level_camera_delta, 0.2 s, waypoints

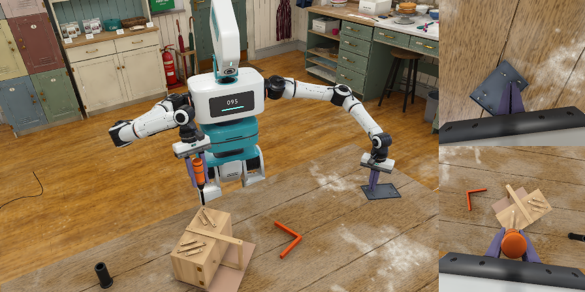R -133 791 982, 12 96 -24, -90 0 -45, 37. L 625 1079 1218, 0 100 0, -82 0 57, 2. Base. Camera 1854, -4 55 84, 100 8 0

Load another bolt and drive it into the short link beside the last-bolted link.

R499500501500500500464 L500501500500500500498 B500500500
